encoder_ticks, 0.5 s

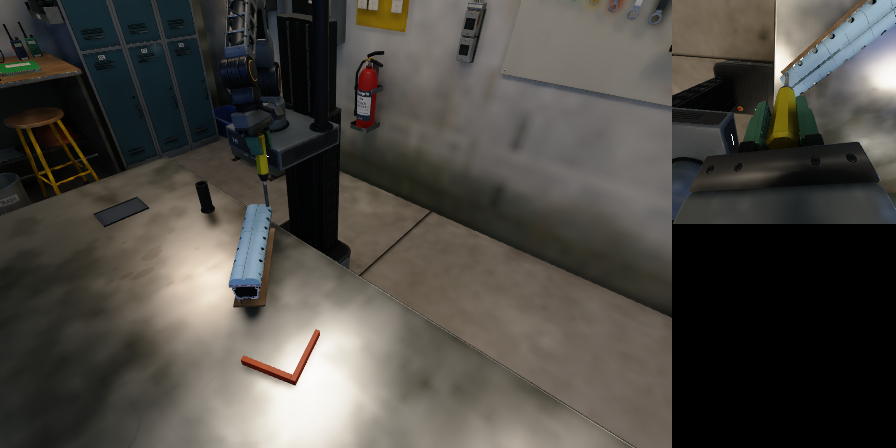R joints -44 11 117 14 47 110, 325 308 1064, -5 20 -98, 97 26 1, 30. Torso joints 565. Base. Camera 835 1017 1476, -60 -51 -62, -66 75 2
1543,2178,3377,2212,2578,3303,30,565,0,0,2048

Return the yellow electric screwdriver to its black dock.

1690,2086,3446,2215,2630,3161,15,565,0,0,2048
